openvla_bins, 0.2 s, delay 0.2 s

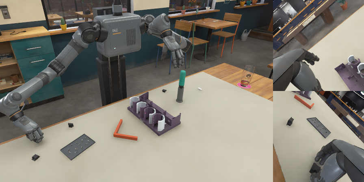R -534 248 984, 1 86 51, 89 22 -39, 31, tips 17 23 123, 26 70 125, 6 70 125, -13 40 66. L 184 -161 1027, 1 86 51, -55 -42 72, 96, tips 17 13 122, 29 -106 123, 6 -107 125, -18 -107 121. Base. Camera 731, -1 -86 -51

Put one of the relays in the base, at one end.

128 129 129 128 128 128 78 128 128 128 128 127 128 128 127 128 128 128 128 128 128 128 128 128 128 255 128 128 128 128 128 128 128 128 128 128 128 128 128 128 128
